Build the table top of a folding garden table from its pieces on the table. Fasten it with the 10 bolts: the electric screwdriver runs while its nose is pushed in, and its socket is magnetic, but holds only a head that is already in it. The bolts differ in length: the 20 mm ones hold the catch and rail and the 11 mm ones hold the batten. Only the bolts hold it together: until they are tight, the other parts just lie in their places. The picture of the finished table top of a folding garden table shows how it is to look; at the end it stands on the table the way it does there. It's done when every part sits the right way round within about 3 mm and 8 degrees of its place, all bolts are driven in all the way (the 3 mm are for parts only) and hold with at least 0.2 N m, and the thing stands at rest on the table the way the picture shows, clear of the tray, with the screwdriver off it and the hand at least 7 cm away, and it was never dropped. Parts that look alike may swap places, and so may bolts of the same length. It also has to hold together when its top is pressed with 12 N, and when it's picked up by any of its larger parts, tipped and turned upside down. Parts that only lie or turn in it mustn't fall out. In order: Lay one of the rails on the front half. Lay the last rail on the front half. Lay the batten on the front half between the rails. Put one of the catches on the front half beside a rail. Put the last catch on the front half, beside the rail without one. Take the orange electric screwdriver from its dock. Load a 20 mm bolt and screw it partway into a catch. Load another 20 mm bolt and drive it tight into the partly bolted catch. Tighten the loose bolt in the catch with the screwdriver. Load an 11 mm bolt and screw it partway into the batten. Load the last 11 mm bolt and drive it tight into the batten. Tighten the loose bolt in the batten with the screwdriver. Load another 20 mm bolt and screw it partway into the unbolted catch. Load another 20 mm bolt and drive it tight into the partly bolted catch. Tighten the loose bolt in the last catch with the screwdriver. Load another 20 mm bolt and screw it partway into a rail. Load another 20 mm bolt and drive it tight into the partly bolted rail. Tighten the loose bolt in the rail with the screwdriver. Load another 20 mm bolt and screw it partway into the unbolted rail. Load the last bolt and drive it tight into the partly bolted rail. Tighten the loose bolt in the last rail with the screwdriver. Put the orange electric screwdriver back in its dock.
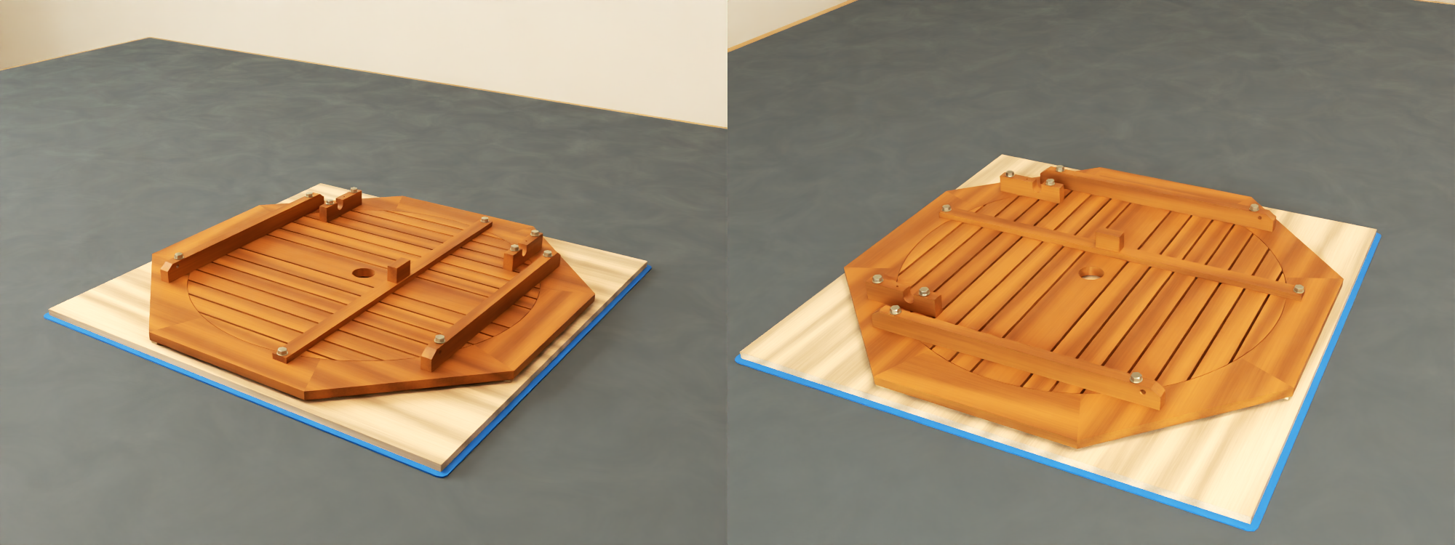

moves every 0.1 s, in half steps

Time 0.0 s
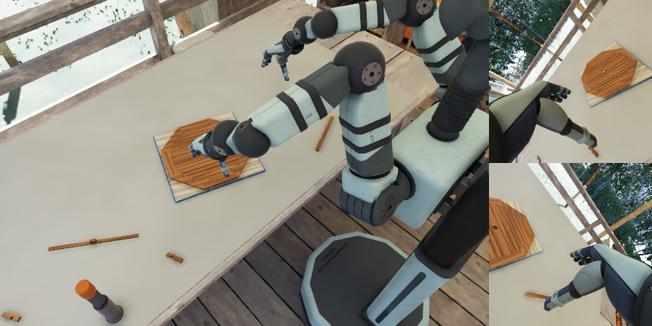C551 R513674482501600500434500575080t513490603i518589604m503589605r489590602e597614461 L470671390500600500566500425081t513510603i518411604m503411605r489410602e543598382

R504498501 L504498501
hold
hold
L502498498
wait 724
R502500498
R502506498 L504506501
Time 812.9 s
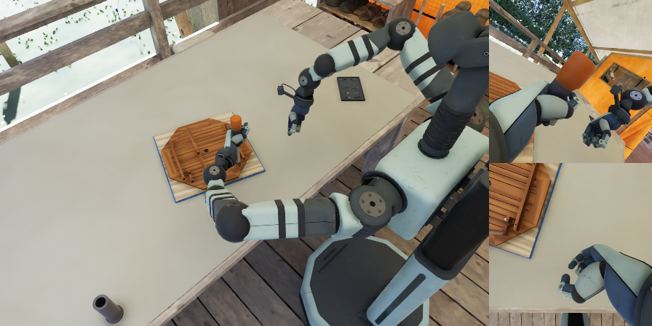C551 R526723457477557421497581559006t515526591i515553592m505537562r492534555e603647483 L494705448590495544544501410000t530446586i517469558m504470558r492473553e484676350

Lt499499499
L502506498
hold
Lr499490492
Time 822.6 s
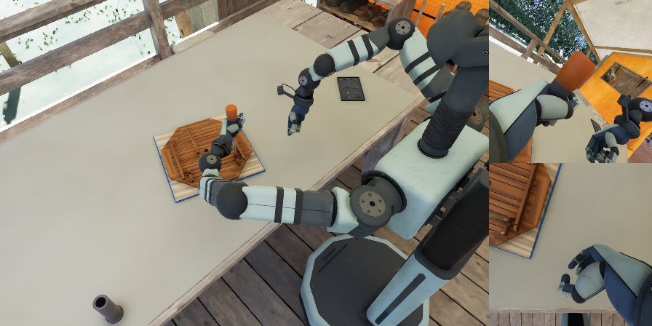C551 R526723457477557421497581559006t515526591i515553592m505537562r492534555e603646483 L491703457590496543543500410000t529445585i517469558m505470558r492473553e484673362

L504498499r499490492
Lt499499499
hold
Lt499498498
hold
Lt499497499
hold
Lt498497499
hold
hold
Lt499498499
hold
Lt500499499
hold
Li501492488
Lt499498499
hold
Lt499497499
Lt499497498
Lr500489492
Lt498497498
Lt498496498
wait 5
L504500499
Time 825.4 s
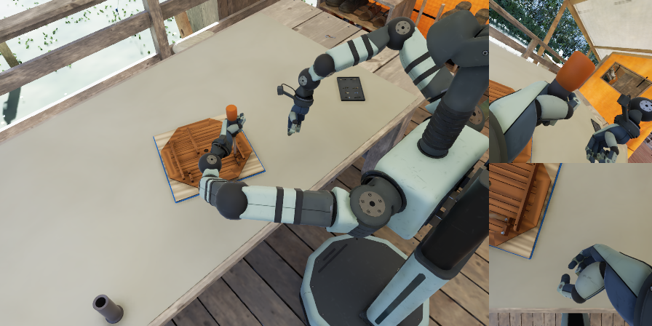C551 R526723457477557421497581559006t515526591i515553592m505537562r492534555e603646483 L491703457590496543543500410000t529446586i516469558m505470558r493473553e484673362

L504502499t499496497
L504504499
L504502499t499495497
L504502499
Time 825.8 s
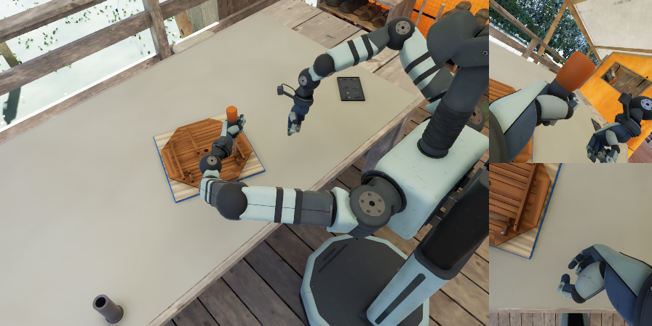C551 R526723457477557421497581559006t515526591i515553592m505537562r492534555e603646483 L491704457590496543543500410000t529446585i516469558m505470558r493473553e484673363

Lr499490492
L502500500
L504500501
L504500499
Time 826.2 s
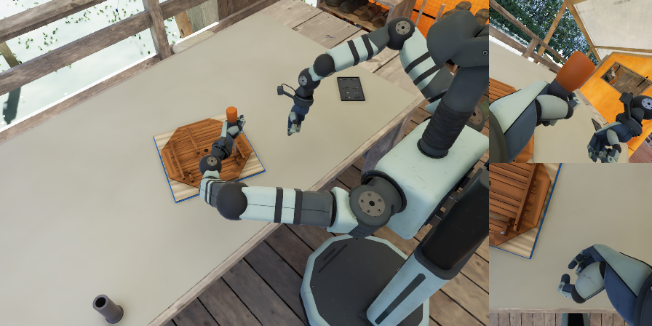C551 R526723457477557421497581559006t515526591i515553592m505537562r492534555e603646483 L491705457590496543543500410000t529445586i516469558m505470558r492473553e484674363

hold
hold
hold
hold
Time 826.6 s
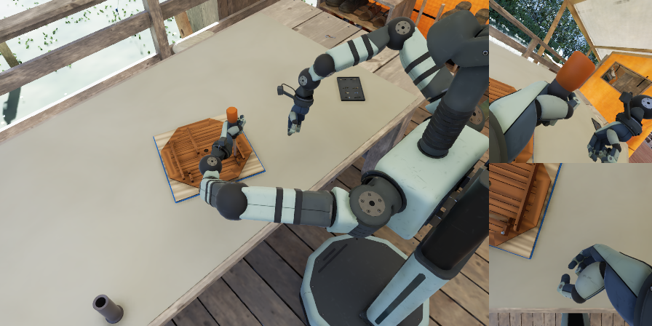C551 R526723457477557421497581559006t515526591i515553592m505537562r492534555e603646483 L491705457590496543543500410000t529445586i516469558m505470558r492473553e484674363

Li502492489
hold
hold
Lr499490492
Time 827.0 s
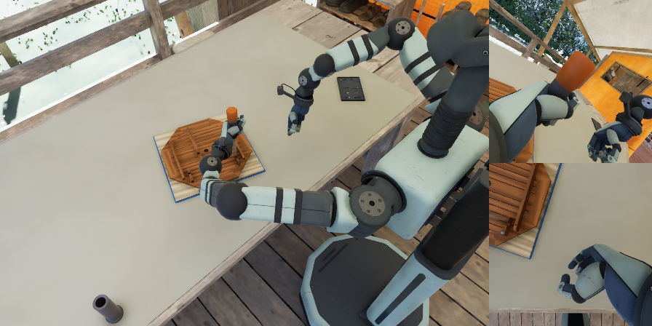C551 R526723457477557421497581559006t515526591i515553592m505537562r492534555e603646483 L491705457590496543543500410000t529445586i517469559m505470558r492473553e484674363

Lt498495497
hold
Li501493488
hold
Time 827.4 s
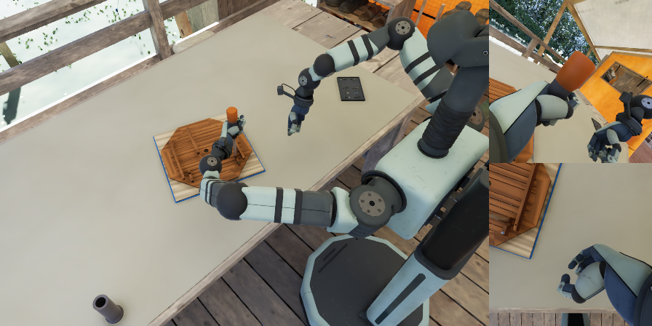C551 R526723457477557421497581559006t515526591i515553592m505537562r492534555e603646483 L491705457590496543543500410000t529445586i517469559m505470558r492473553e484674363

hold
hold
hold
hold
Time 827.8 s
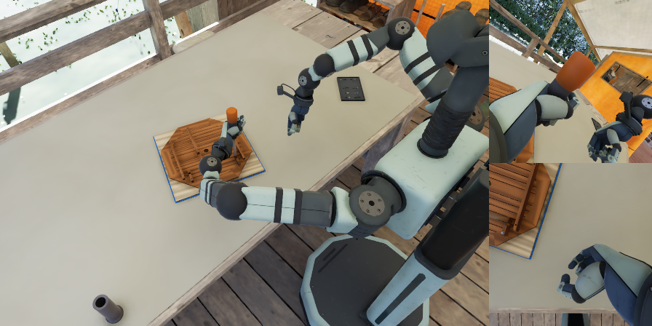C551 R526723457477557421497581559006t515526591i515553592m505537562r492534555e603646483 L491705457590496543543500410000t529445586i516469559m505470558r492473553e484674363

hold
Lt499495496
Li502493488
hold
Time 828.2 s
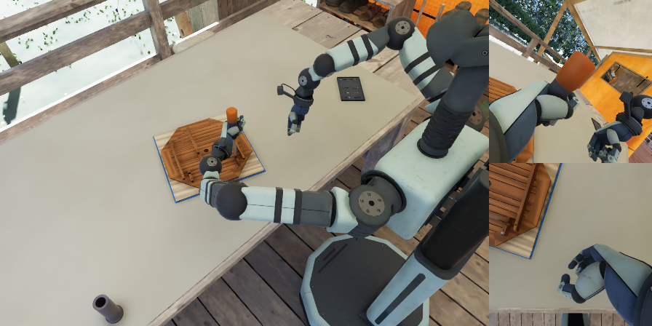C551 R526723457477557421497581559006t515526591i515553592m505537562r492534555e603646483 L491705457590496543543500410000t529445585i516469559m505470558r492473553e484674363

hold
hold
hold
Lt498497498
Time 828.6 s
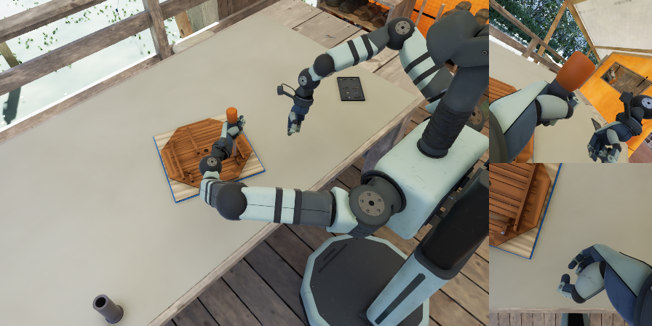C551 R526723457477557421497581559006t515526591i515553592m505537562r492534555e603646483 L491705457590496543543500410000t529445585i517469559m505470558r492473553e484674363

Lt499499500
Lt500500501
hold
hold
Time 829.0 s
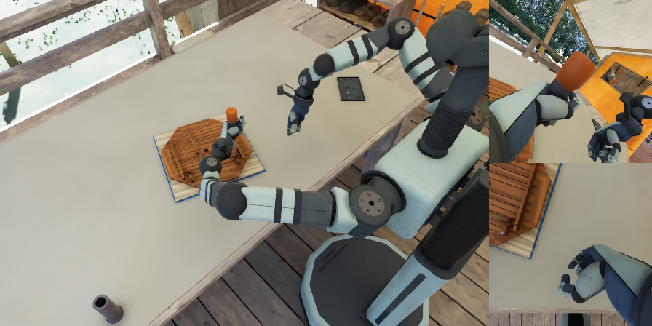C551 R526723457477557421497581559006t515526591i515553592m505537562r492534555e603646483 L491705457590496543543500410000t530447587i517469559m505470558r492473553e484674363

Lt499498499
Lt499498498
Lt499497498
Lm500491488
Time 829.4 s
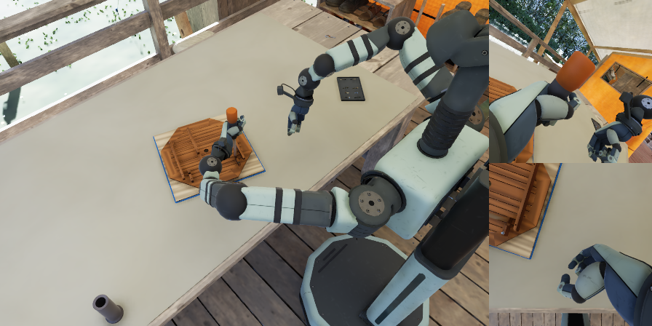C551 R526723457477557421497581559006t515526591i515553592m505537562r492534555e603646483 L491705457590496543543500410000t530447586i517469559m505470558r492473553e484674363

Lt498497498
Li501493488
L504500501
L504506499t499498499
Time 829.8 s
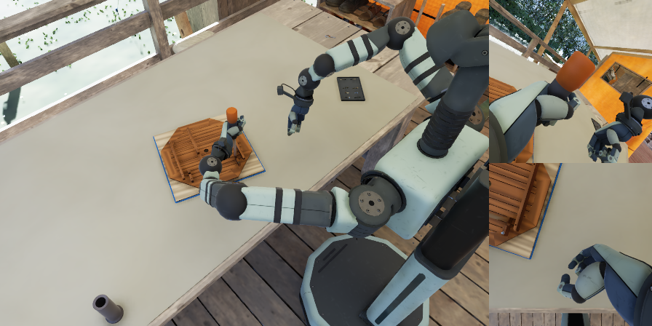C551 R526723457477557421497581559006t515526591i515553592m505537562r492534555e603646483 L491705457590496543543500410000t529446586i517469558m504470558r492473553e484674363

L502510498500500500500m500491489
L502514500t499497499
L502514500498500498500
Lt499498499
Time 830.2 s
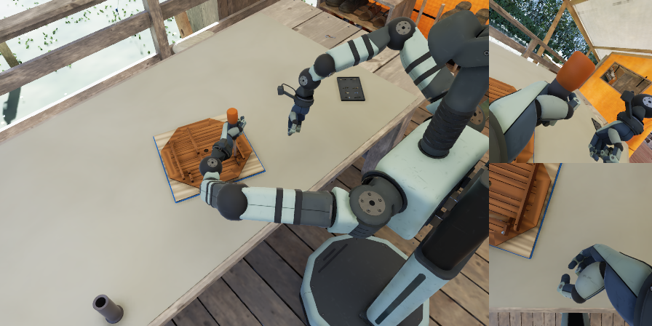C551 R526723457477557421497581559006t515526591i515553592m505537562r492534555e603646483 L491706457590496543543501410000t529446586i517469559m504470558r492473553e484676364

hold
Lt500499499
hold
L502510498t499498499
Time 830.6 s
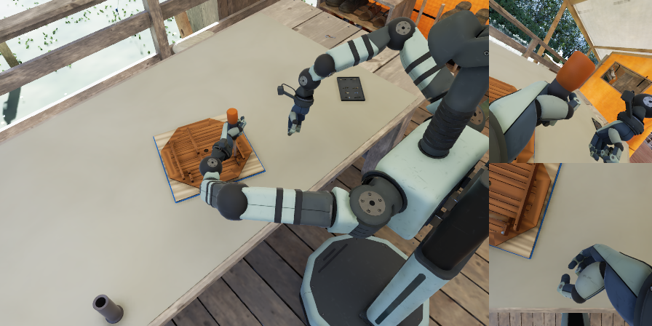C551 R526723457477557421497581559006t515526591i515553592m505537562r492534555e603646483 L491706457590496543543500410000t530447586i517469558m504470558r492473553e484675364

hold
Lt499497498
L502510500
hold
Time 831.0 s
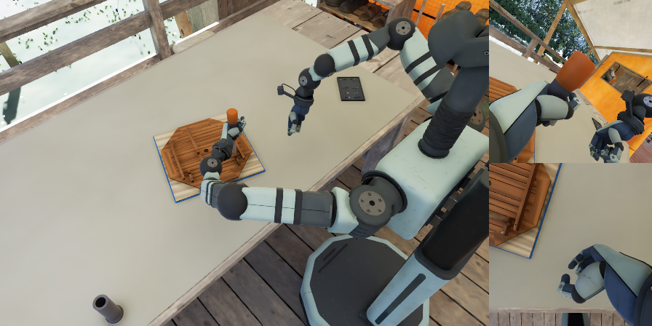C551 R526723457477557421497581559006t515526591i515553592m505537562r492534555e603646483 L491706457590496543543500410000t529446586i517469558m504470558r492473553e484676364

Lt499497498
Lt499496498
L500510498
Lt498496498
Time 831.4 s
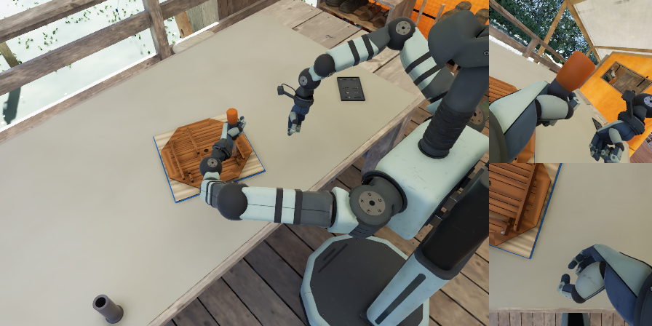C551 R526723457477557421497581559006t515526591i515553592m505537562r492534555e603646483 L491706457590496543543500410000t529446586i517469558m504470558r492473553e484676364

hold
L502510498
Lt499498499
Lt500499499
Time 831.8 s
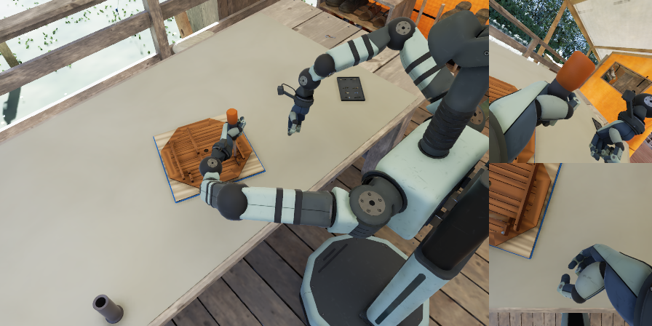C551 R526723457477557421497581559006t515526591i515553592m505537562r492534555e603646483 L491707457590496543543500410000t529446586i517469558m504470558r492473553e484676364

L502510498
hold
L502510498m500491490
Lt499498499
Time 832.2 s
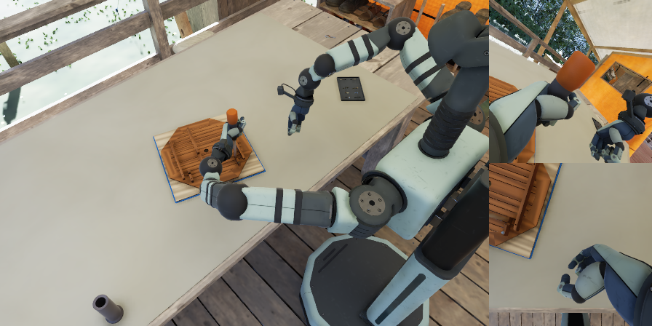C551 R526723457477557421497581559006t515526591i515553592m505537562r492534555e603646483 L491707457590496543543500410000t530447586i517469558m504470558r492473553e484676364

L502510498
Lt499497499
L502512498t498497499
Lt499498499
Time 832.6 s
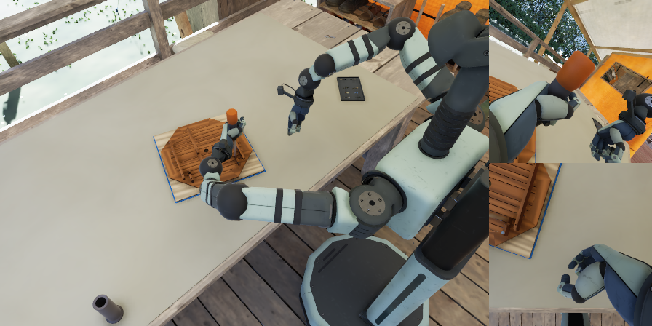C551 R526723457477557421497581559006t515526591i515553592m505537562r492534555e603646483 L491707457590496544544500410000t529446586i517469559m504470558r492473553e484676364

L502510498
hold
hold
hold
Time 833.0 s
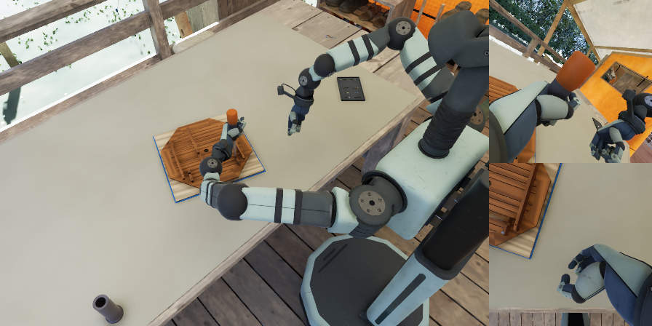C551 R526723457477557421497581559006t515526591i515553592m505537562r492534555e603646483 L491707457590496543543500410000t529446586i517469559m504470558r492473553e484676364

Lt499499499m501491489
hold
hold
Lt499498499i500493488
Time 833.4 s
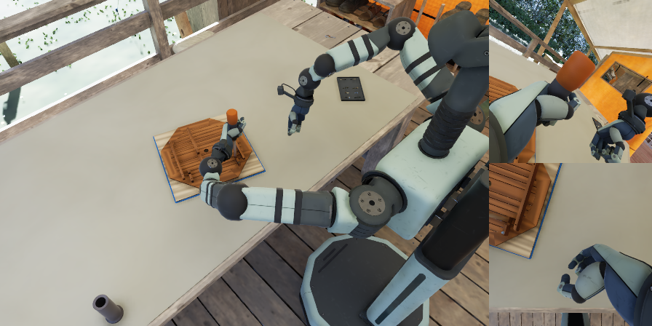C551 R526723457477557421497581559006t515526591i515553592m505537562r492534555e603646483 L491707457590496543543500410000t529447586i517469559m505470558r492473553e484676364

hold
Lm500491488
hold
hold
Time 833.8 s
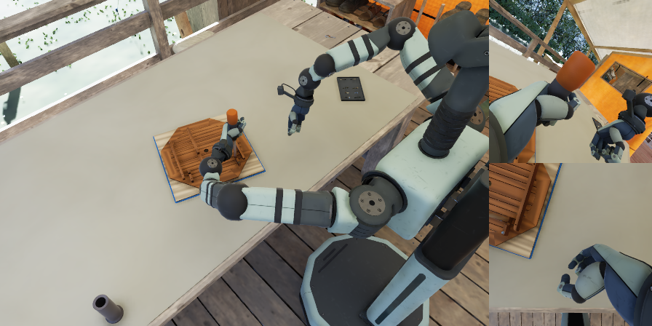C551 R526723457477557421497581559006t515526591i515553592m505537562r492534555e603646483 L491707457590496543543500410000t529447586i516469559m505470558r492473553e484676364

Lt499497499
Li501493488m499491489
hold
hold
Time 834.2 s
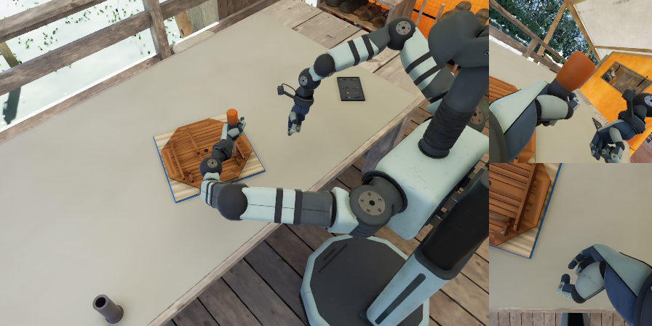C551 R526723457477557421497581559006t515526591i515553592m505537562r492534555e603646483 L491707457590496543543500410000t529446586i516469559m504470558r492473553e484676364

Lt499497498
hold
L502506498t499496498
L502500500498500500500i502493488
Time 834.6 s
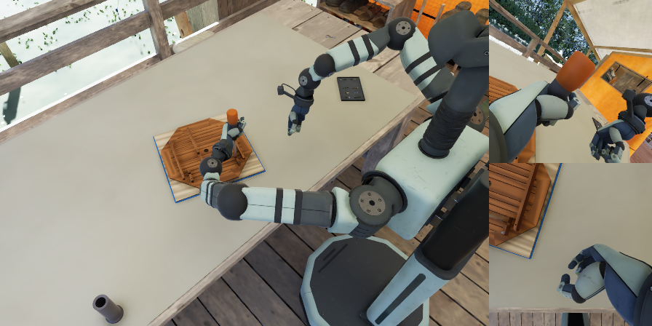C551 R526723457477557421497581559006t515526591i515553592m505537562r492534555e603646483 L491707457590496543543500410000t529446586i516469559m504470558r492473553e484676364

L502496500t499496497m501491489
L502492498
L501482496
L502464496r499490491
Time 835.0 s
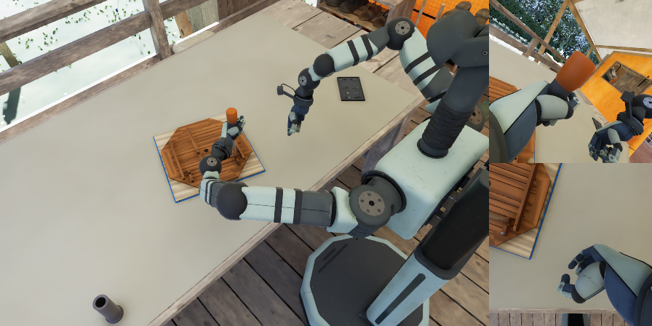C551 R526724457477557421497581559006t515526591i515553592m505537562r492534555e603646483 L491706457590496543543499410000t529446586i517469559m505470558r492473553e484674363

L506460499
L506468499
L504480499t498496498
hold
